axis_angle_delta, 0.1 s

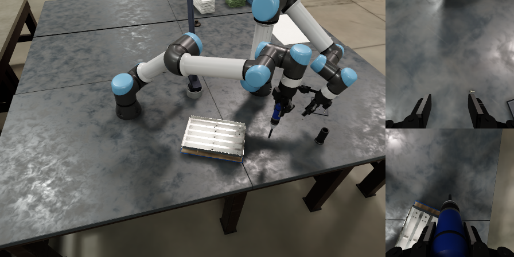R 521 252 288, -1 -3 -100, 100 1 -1, 38. L 410 518 115, -25 -25 -94, -66 75 -2, 50. Camera 1227 -321 1076, -65 16 -74, 24 97 0

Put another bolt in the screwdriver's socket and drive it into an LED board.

right position: 0.0 0.0 0.1; gripper: 0.0
left position: -1.0 2.5 0.3; rotation: 0.30 -0.36 -0.88 11.3
